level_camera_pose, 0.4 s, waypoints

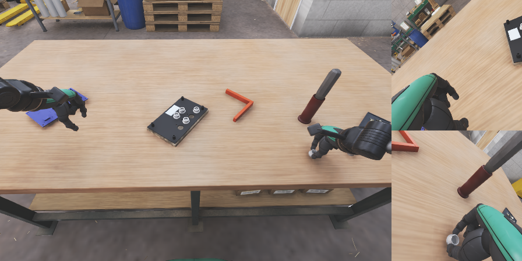R 387 494 329, -1 100 0, 32 0 95, 9, tips 15 29 124, 15 62 126, 6 44 74, -10 40 66, -21 39 59. L -351 403 378, 1 100 0, -6 0 -100, 24, tips 15 -20 125, 15 -74 125, 6 -43 74, -10 -40 66, -21 -39 60. Base. Head -1 42. Camera 517, 0 77 64, 100 0 0
R597624332499600500532500595009t500500500i500500500m500500500r500500500l500500500 L412601344501600500494500400024t500500500i500500500m500500500r500500500l500500500 B500500500 E500500

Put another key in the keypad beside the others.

R597624332500600500532500595000t501508498i501492497m500500496r500500495l501501496 Lt501500500l501500500
